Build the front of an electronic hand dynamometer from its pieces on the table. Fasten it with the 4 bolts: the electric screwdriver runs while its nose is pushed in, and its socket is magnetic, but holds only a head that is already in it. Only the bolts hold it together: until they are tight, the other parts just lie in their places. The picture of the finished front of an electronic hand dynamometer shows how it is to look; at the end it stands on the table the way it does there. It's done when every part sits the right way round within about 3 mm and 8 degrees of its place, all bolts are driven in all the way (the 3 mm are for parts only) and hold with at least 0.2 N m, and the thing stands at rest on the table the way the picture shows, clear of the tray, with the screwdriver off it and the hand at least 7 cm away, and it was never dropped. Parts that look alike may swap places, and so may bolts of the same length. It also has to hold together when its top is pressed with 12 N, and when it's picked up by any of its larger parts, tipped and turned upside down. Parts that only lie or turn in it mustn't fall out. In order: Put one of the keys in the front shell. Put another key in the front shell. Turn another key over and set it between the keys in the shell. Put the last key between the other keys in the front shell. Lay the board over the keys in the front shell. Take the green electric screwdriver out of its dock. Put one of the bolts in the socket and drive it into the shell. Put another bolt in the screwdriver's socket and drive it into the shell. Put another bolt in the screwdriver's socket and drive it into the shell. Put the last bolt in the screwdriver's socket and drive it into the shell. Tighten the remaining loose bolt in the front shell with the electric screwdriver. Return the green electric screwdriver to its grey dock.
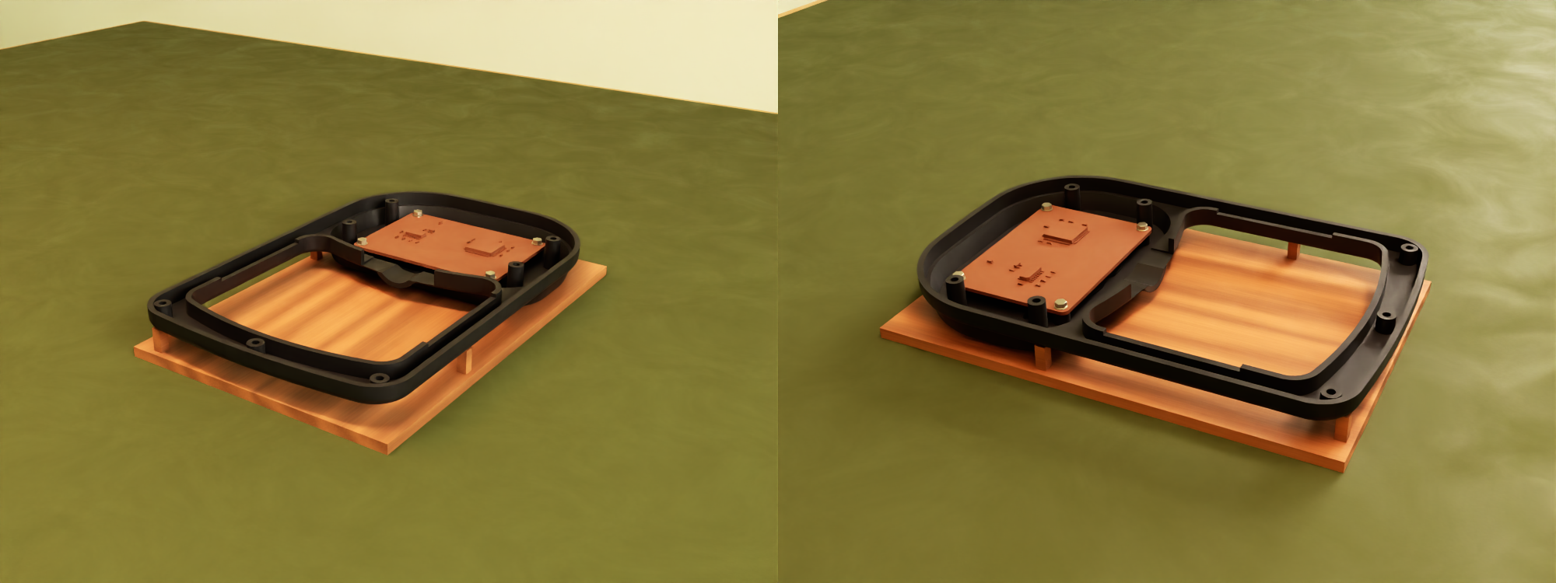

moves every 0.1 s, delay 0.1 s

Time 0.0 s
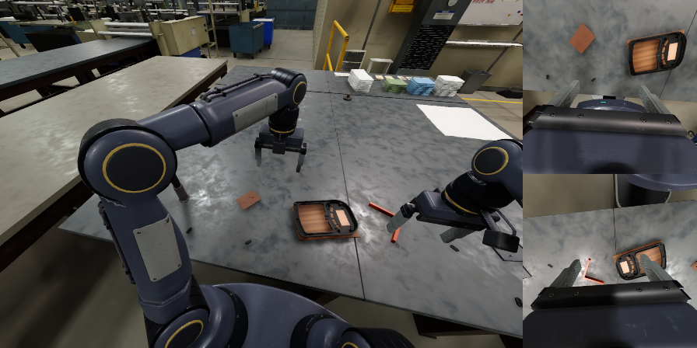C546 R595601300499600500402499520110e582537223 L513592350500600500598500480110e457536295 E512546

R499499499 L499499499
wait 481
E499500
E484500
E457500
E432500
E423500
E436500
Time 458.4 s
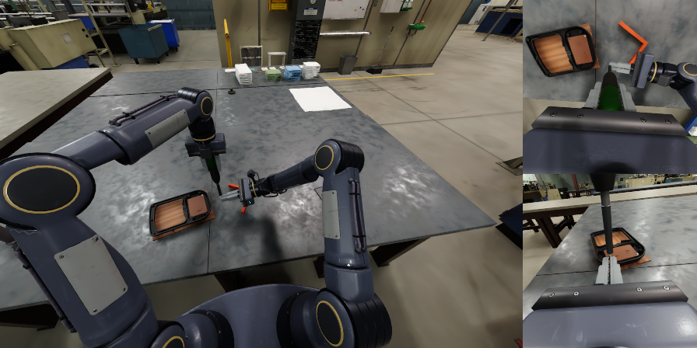C546 R459648358404524485484500599002e548571333 L459605360500600499599500516030e426546288 E491546

hold
hold
hold
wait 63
R500499501
R500498503
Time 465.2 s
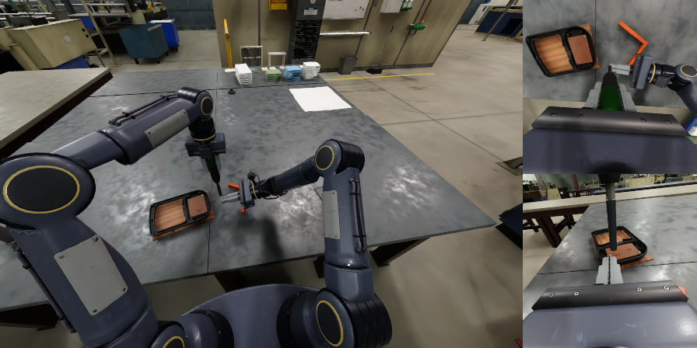C546 R459649357404524485484500599002e548571334 L459605360500600499599500516030e426546288 E491546

R500497503
R500496503
R500495503
R500495502
R500496500
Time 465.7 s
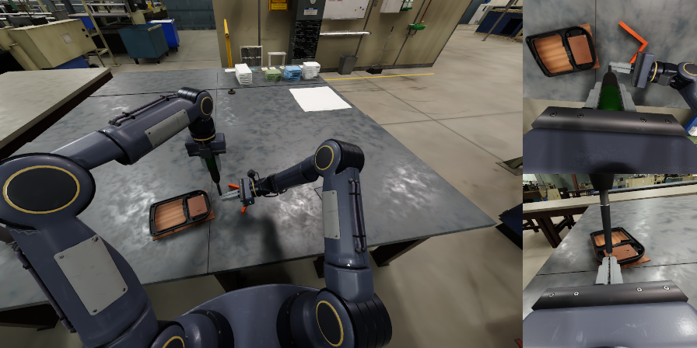C546 R459647359404524485484500599002e548571333 L459605360500600499599500516030e426546288 E491546

R500496498
R500497498
R500498499
hold
R500498499
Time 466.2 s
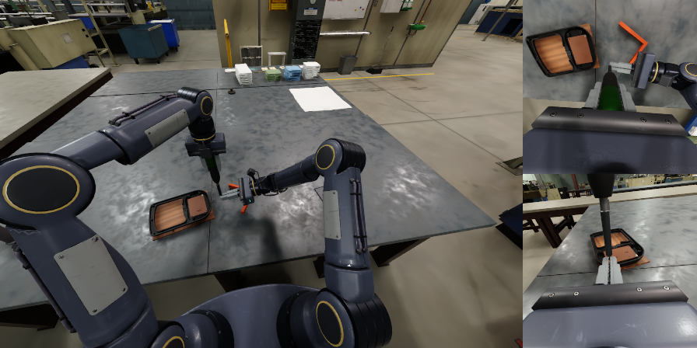C546 R459646359404524485484500599002e548570333 L459605360500600499599500516030e426546288 E491546

hold
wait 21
L500500499500496500500
L501500499500489500500
L501499499501483500500
L501499498501481500500
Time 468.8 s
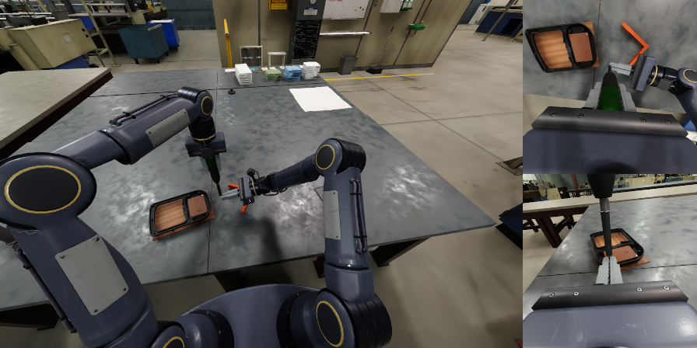C546 R459646359404525485484500599001e548569333 L459605360500600499597500526030e426545288 E491546

L500499499500481500500
L500499499500482500500
L500500499500482500500
L500499499500482500500
L500499499500482500500
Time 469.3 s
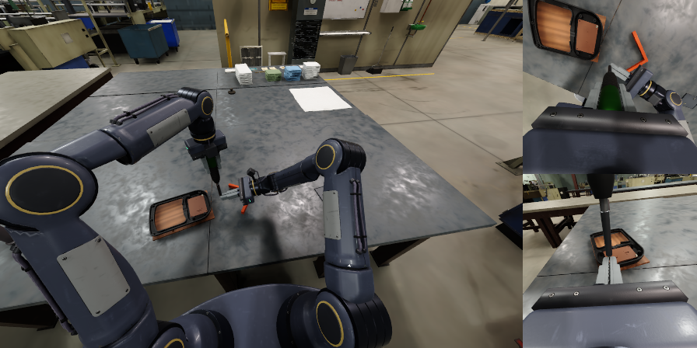C546 R458646359404524485484500599001e548569333 L459605360500600499581500558030e428544287 E491546

L500499499500482500500
L501499499500482500500
L500499499500482500500e500501502
L500499499500482500500
L500499498500482500500
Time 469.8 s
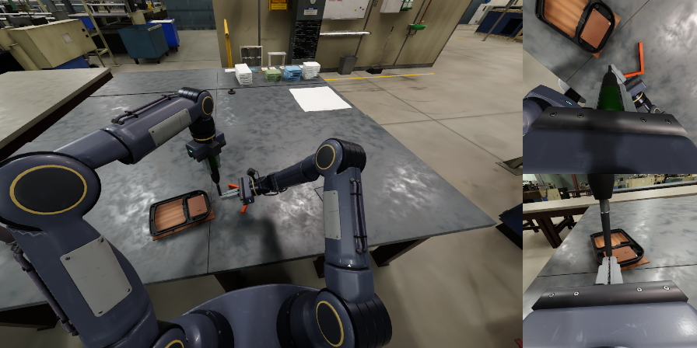C546 R458645359404524485484500599002e548569333 L458605360500600499557501582030e429544287 E491546

L500498498500481500500
L500498498500481500500
L500498499500482501500
L501498499500482501500
L500498499500481500500
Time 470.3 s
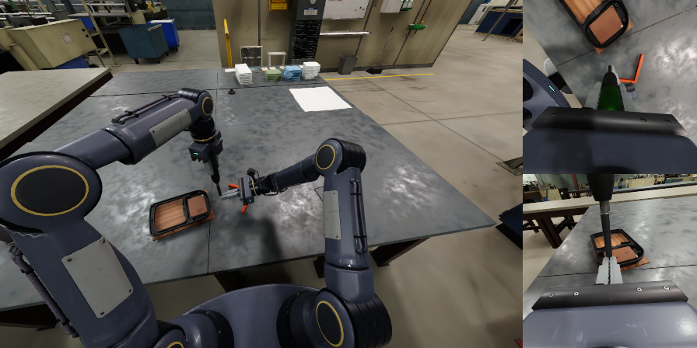C546 R458645359404524485484500599001e548569333 L459606359500600499526501597030e430543286 E491546

L500498499500482500500
L500498498500486500500
L501498498500492501500
hold
L500498499499500500500
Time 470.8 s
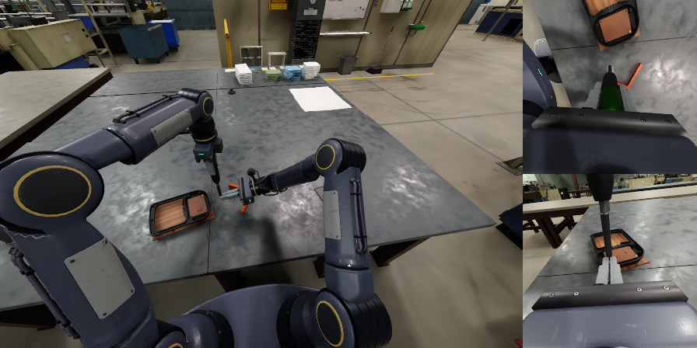C546 R458645359404524485484500599001e548569333 L459606359500600500501500600030e432542286 E491546

hold
hold
hold
hold
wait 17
L500498498500502500500
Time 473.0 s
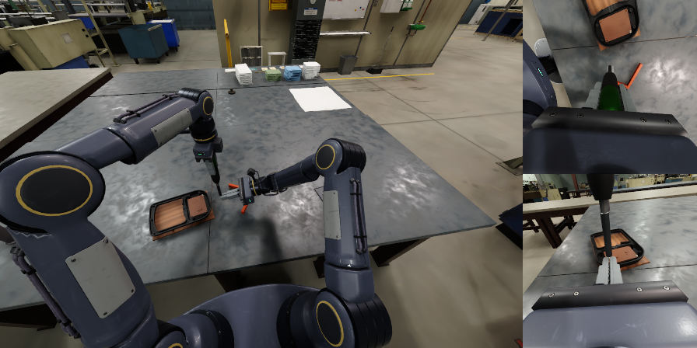C546 R458645359404524485484500599001e548569333 L459605359500600499501501600030e432542286 E491546

L500498498500509500500
R500498499500500500515 L500498499499514500500
R501499499500500500511 L500498499499509500500
R501499500
hold
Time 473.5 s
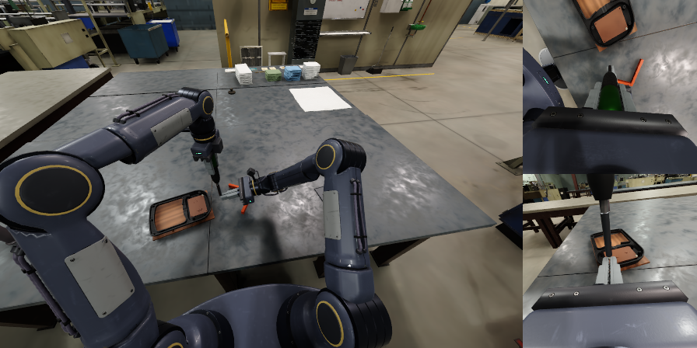C546 R459645359404524485484500599002e548569333 L459605359500600499515501599030e431543286 E491546

hold
hold
hold
hold
hold
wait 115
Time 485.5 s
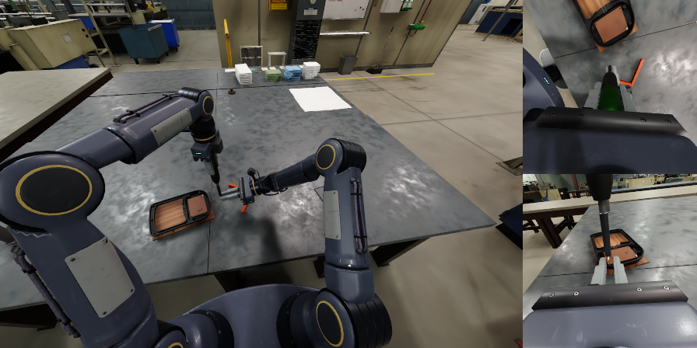C546 R459645359404524485484500599013e548569333 L459605359500600499515501599030e431543286 E491546

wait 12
R501499499 L499498499
R509497501 L492496498
R517495503500500498500 L482494496
R504498508501498488500 L472496492
R484504512503495477487 L464499488
R469508513504493472500 L459506485
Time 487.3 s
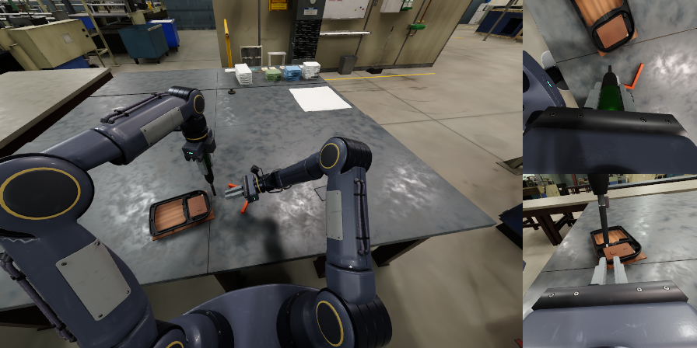C546 R462645361406531484483501599013e548566330 L451604358500600499515501599030e428542283 E491546

R466511513504494470500 L458512484501500500500
R468515512503495471500 L462518484
R471518510504495472500 L466522484
R477525505503496478500 L474528488
R483529500502497486500 L484530492
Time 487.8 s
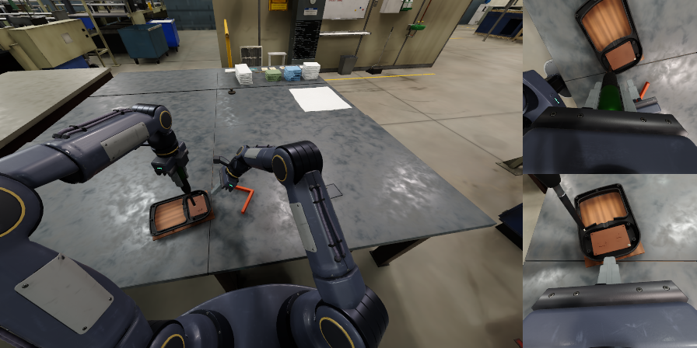C546 R446652368437575478473506596000e517567324 L431613350500600500515500599030e420540273 E491546

R492526498501499493500 L493525496
R497517497 L498517498
R500508498 L501508499
hold
hold
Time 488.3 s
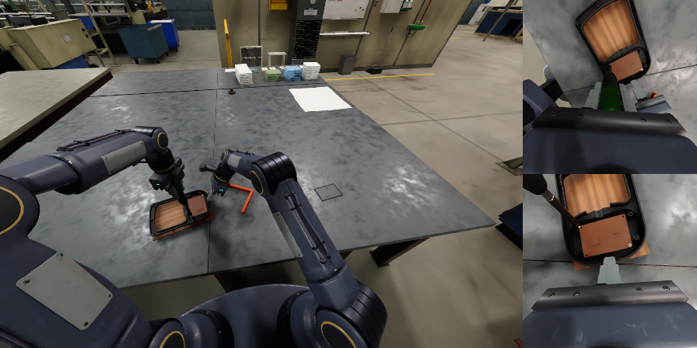C546 R441662368449583478472508596000e507574324 L426625348500600500515500599030e419541274 E491546

hold
L501498499
hold
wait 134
L500499500
L500500500
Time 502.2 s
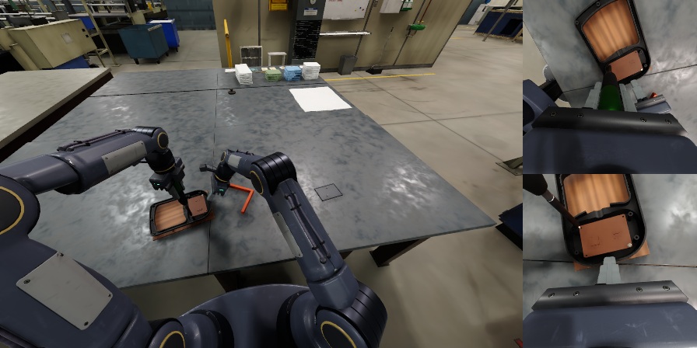C546 R441662368449583478472508596000e507574324 L426625348500600500515500599030e419541274 E491546

L499501500
L500501499
L501501499e496503502
L501501499
hold
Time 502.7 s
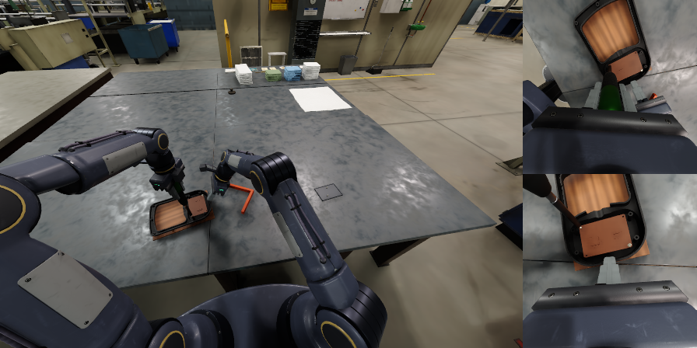C546 R441662368449583478472508596000e507574324 L426626349500600500515500599030e418541275 E491546

L501500499
hold
hold
hold
hold
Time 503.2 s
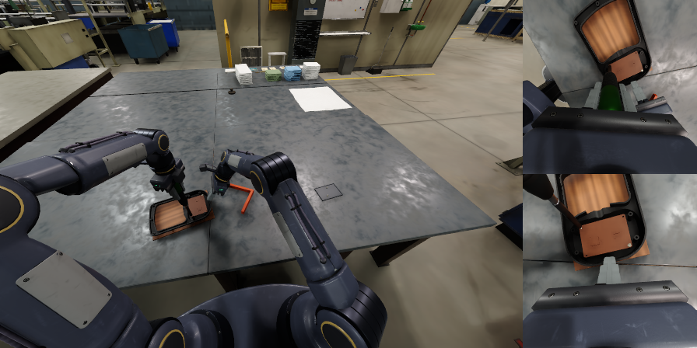C546 R441662368449583478472508596000e507574324 L426627349500600500515500599030e417541275 E491546

hold
hold
hold
hold
hold
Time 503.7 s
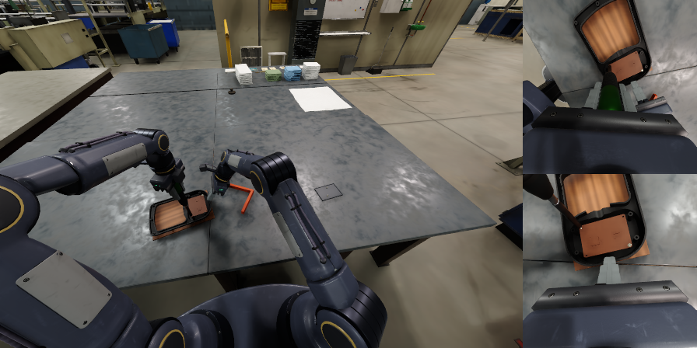C546 R441662368449583478472508596000e507574324 L426627349500600500515500599030e417541275 E491546

hold
hold
hold
hold
hold
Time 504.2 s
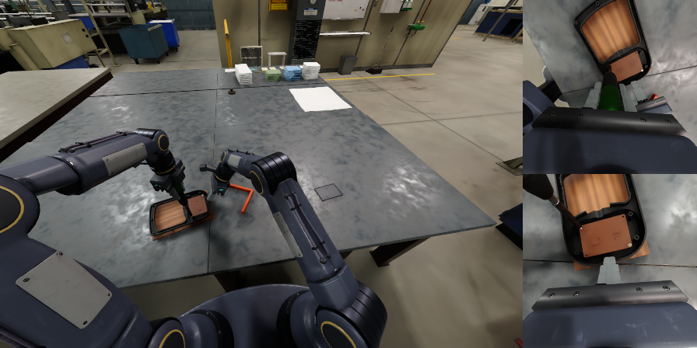C546 R441662368449583478472508596000e507574324 L426627349500600500515500599030e417541275 E491546

L501499499
hold
L502499499
L502500499
L501500499
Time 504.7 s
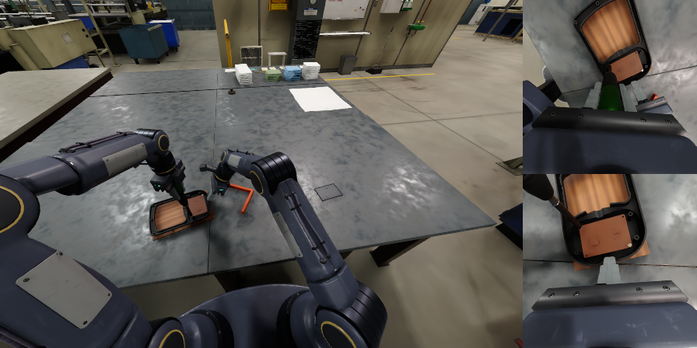C546 R441662368449583478472508596000e507574324 L426627348500600500515500599030e418541275 E491546

L500500499
hold
hold
hold
hold
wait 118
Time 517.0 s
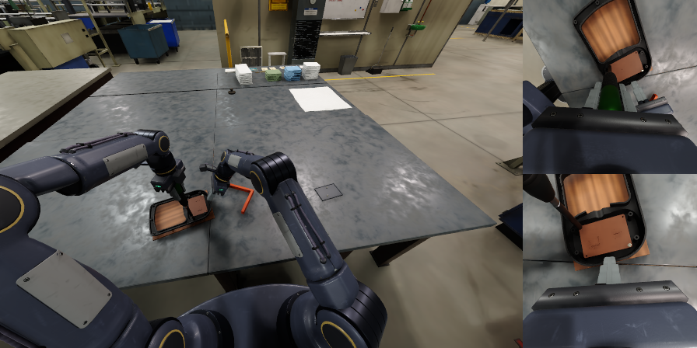C546 R441662368449583478472508596000e507574324 L426627348500600500515500599030e417541275 E491546

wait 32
L501502499
L501504499
L501505499
L500504499
L500504499
hold
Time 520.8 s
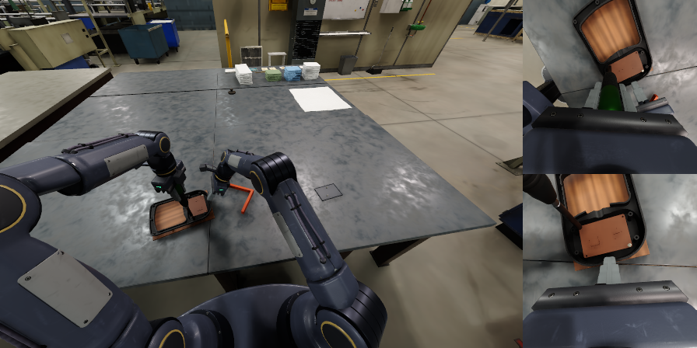C546 R441662369448583478472508596000e507574324 L426628349500600500515500599030e417542276 E491546

hold
hold
hold
hold
hold
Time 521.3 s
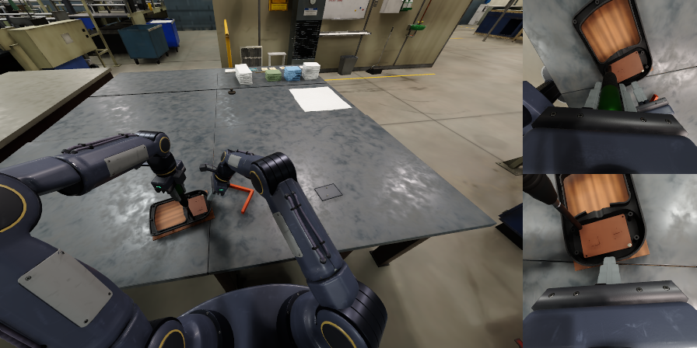C546 R441662369448583478472508596000e507574324 L426628349500600500515500599030e417542276 E491546

L501504499
hold
hold
L500503500
hold
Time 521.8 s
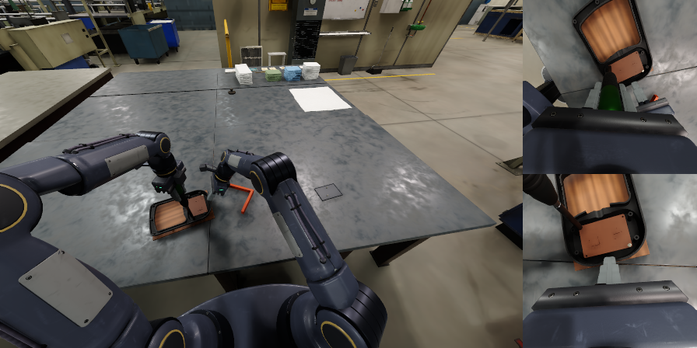C546 R441662369448583478472508596000e507574324 L426629349500600500515500599030e417542276 E491546

L500504499
hold
hold
hold
L501504499
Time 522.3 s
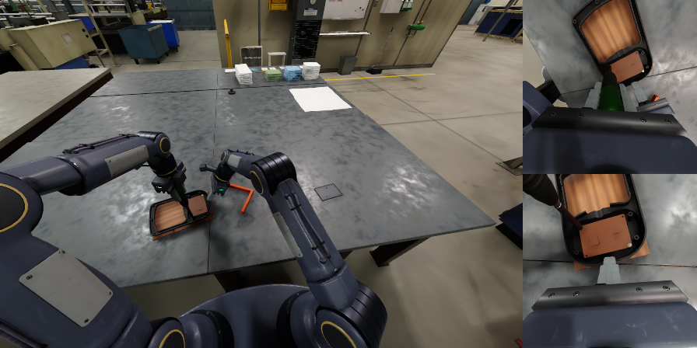C546 R441662369448583478472508596000e507574324 L426629349500600500515500599030e417542276 E491546

hold
hold
hold
hold
hold
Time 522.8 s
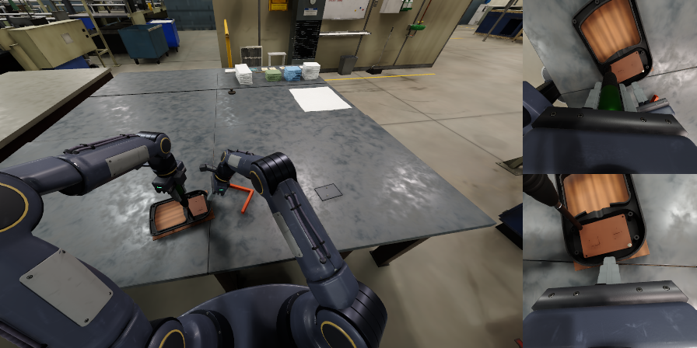C546 R441662369448583478472508596000e507574324 L426629349500600500515500599030e417542276 E491546

hold
L501504499
hold
L500504499
hold
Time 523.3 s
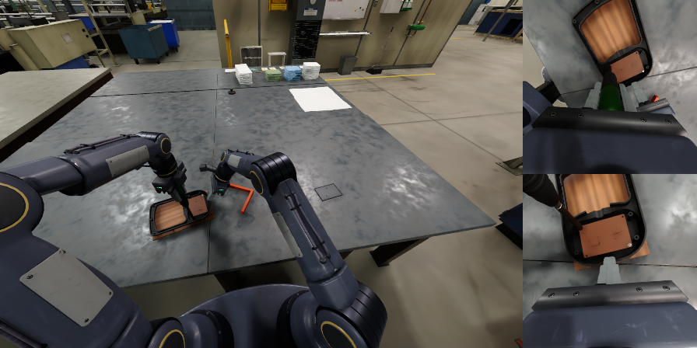C546 R441662369448583478472508596000e507574324 L426629349500600500515500599030e417542276 E491546

hold
hold
hold
hold
hold
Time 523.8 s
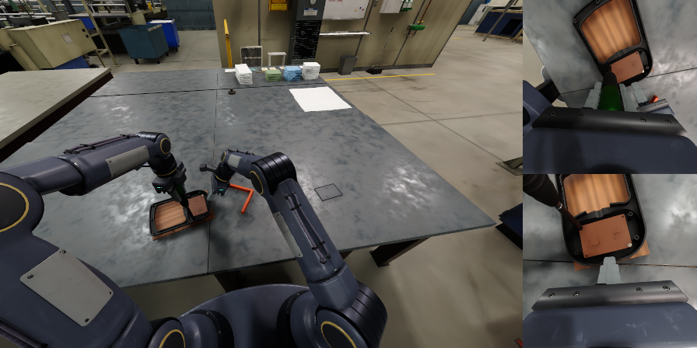C546 R441662369448583478472508596000e507574324 L426629349500600500514500599030e417542276 E491546

hold
L500504499
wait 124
L500499499
L500489499
L500485499
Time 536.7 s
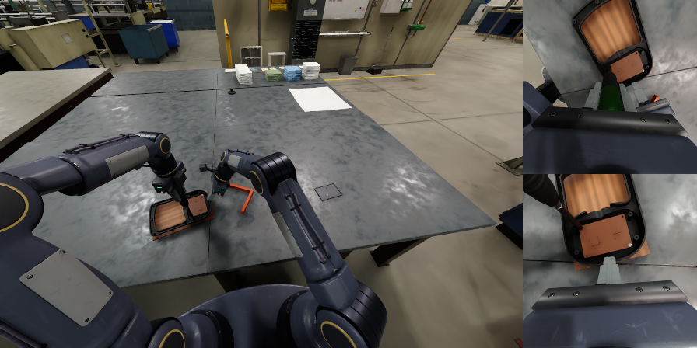C546 R441662369448583478472508596000e507574324 L426629349500600500515500599030e417542276 E491546

hold
R502498500 L504488500
R505487501 L509474501
R511473503503496501500 L518463503
R520464505508488503500 L528462507
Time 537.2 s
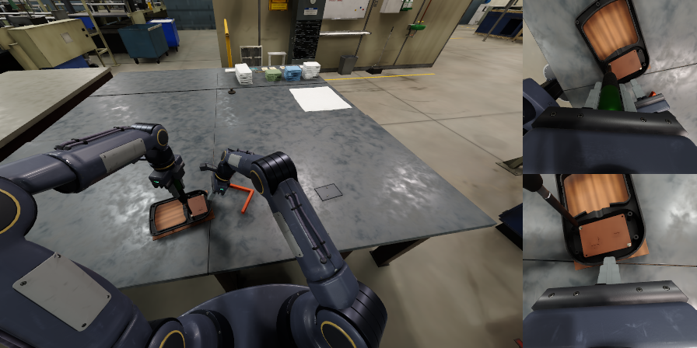C546 R442660369449583477472509596000e508573323 L427621349500600500515500599030e419540273 E491546

R531467505513480504500e519479495 L535468510
R540476504515476504500 L538474510
R546482502517473505500 L536478509
R548488501517472505500 L530484508
R547491501516472504500 L520490506
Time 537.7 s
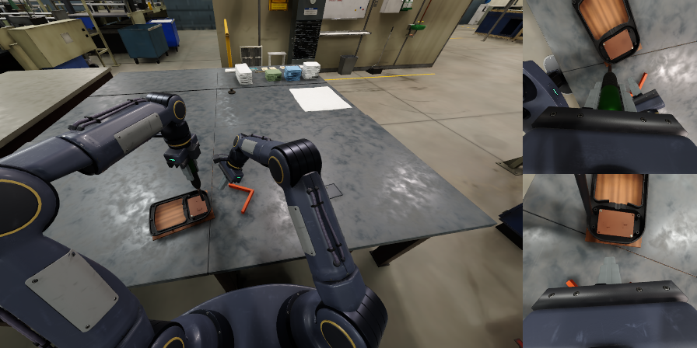C546 R459645371451584479440484579000e520561321 L444604354500600500515500599030e425540278 E491546

R547493501516472504500 L510495502
R547495502516472504500
R548496503516472504500
R547498503516472504514
R548500502516471504509
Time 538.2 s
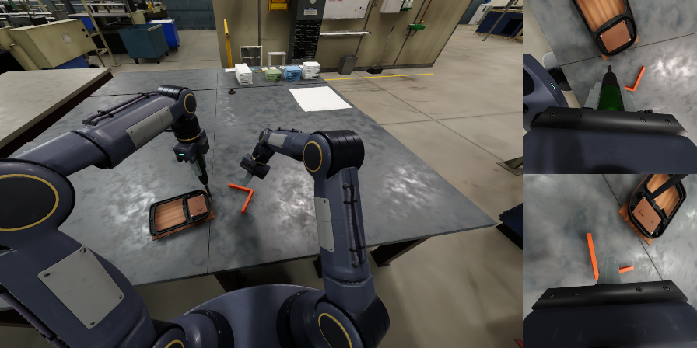C546 R484642373454587481413461531000e537554320 L449602355500600500515500599030e427540280 E491546

R547500501515472503500 L500498499
R548500501515472503500
R547501501514471503500
R547503502514471503500
R545504502514471503500
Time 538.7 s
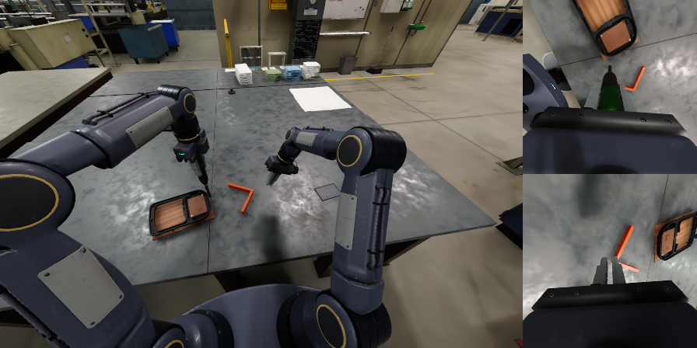C546 R510642374458589483416455470008e554552318 L449602355500600500515500599030e427540280 E491546

R547505501514471503500e522502498 L500499499
R546505501514471503500
R546505501514471503500
R547506501514470503500
R547506501514470502500
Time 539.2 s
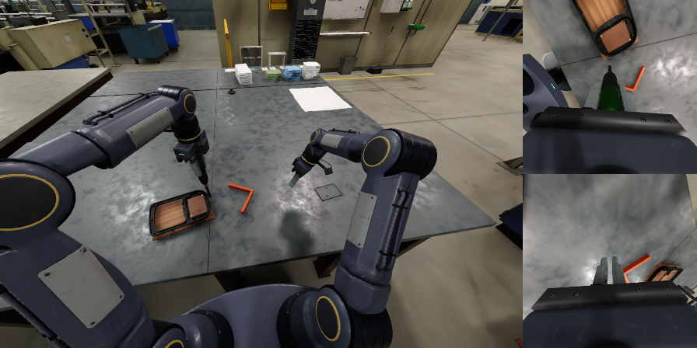C546 R535645376461591485449465421008e567554316 L449602355500600500515500599030e427541280 E491546

R545508501513471502500
R544511501513470502500
R544514501513470502500
R544516502513470502500
R541519502511473501500
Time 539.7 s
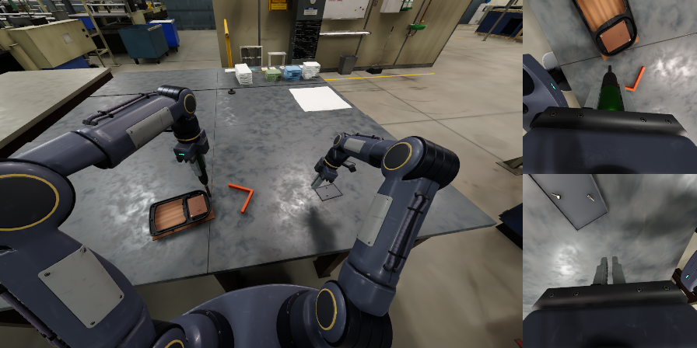C546 R560651377465593488501487401008e579558316 L449602355500600500515500599030e426541280 E491546

R536524501508479501500
R526526501505487501500
R513524500503495500500
R504518499
hold
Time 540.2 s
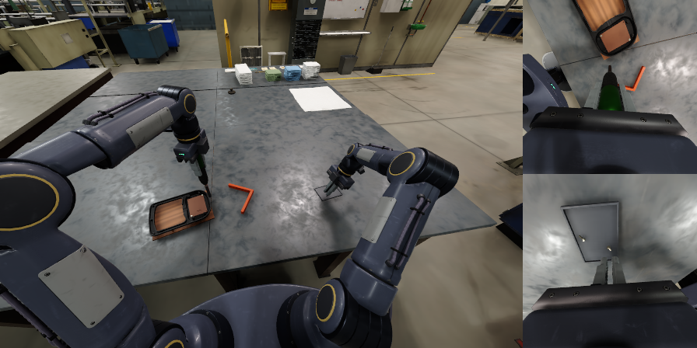C546 R577664378467594489534500406008e587567318 L449602355500600500515500599030e426541280 E491546

R499501499
R499499499
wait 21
R499499499
R499500499
R499502499
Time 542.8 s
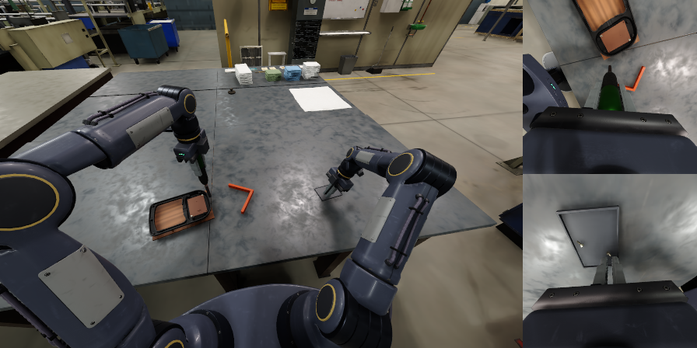C546 R577666378468594489533500406008e587568319 L449602355500600500515500599030e426541280 E491546

R499504499
R500503499
R501502499
hold
hold
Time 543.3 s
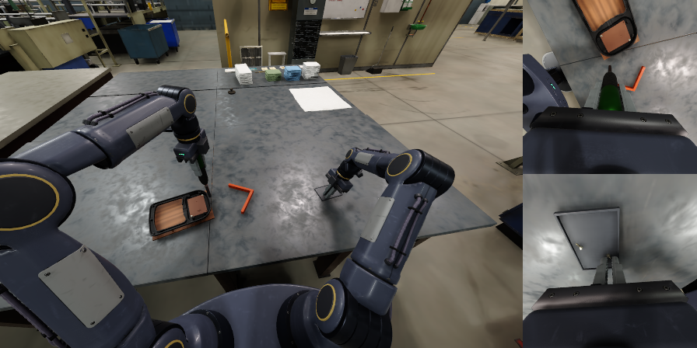C546 R577668378468594489533501406008e587569320 L449602355500600500515500599030e426541280 E491546

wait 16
R499499499500499500492
hold
hold
hold
hold
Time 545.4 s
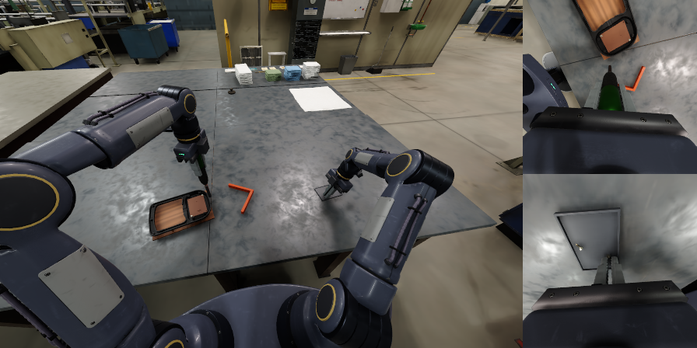C546 R577668378468594489534500406002e587569320 L449602355500600500515500599030e426541280 E491546

hold
hold
hold
hold
hold
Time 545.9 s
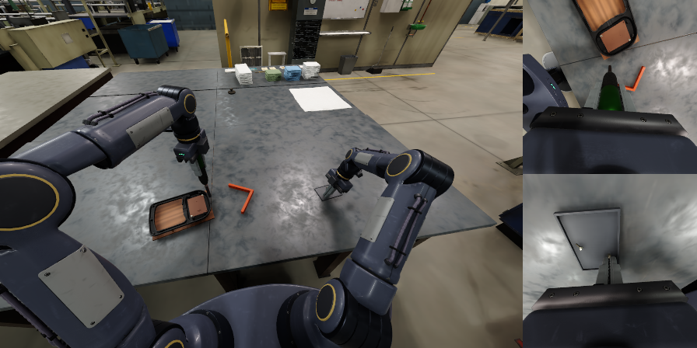C546 R577668378468594489534500406001e587569320 L449602355500600500515500599030e426541280 E491546

R500499499
hold
hold
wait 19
R498492499499502500500
R496480499497506500500
